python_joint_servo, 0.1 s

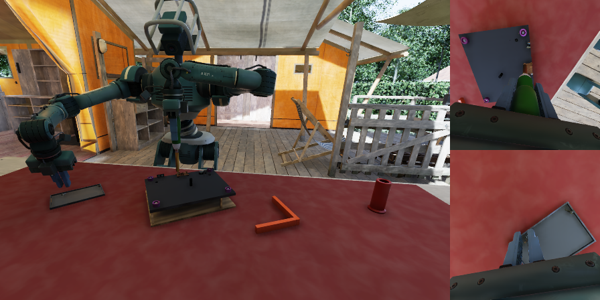R joints 70 35 -79 69 79 -103 -167, 494 -270 42, -31 -12 -94, -36 93 0, 12. L joints 93 34 -84 110 95 -96 -3, 407 103 205, -1 1 -100, -98 -18 0, 34. Torso joints 348. Base. Camera 1069 346 370, -95 -11 -30, -12 99 2
right.servo_j([1.220, 0.616, -1.372, 1.209, 1.381, -1.799, -2.922])
right.gripper.move(0.012)
left.servo_j([1.627, 0.593, -1.471, 1.916, 1.662, -1.682, -0.059])
left.gripper.move(0.034)
torso.move(0.348)
base.move(0.000, 0.000, 0.000)

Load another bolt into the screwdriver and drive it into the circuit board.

left.servo_j([1.623, 0.593, -1.473, 1.917, 1.657, -1.679, -0.058])
left.gripper.move(0.000)
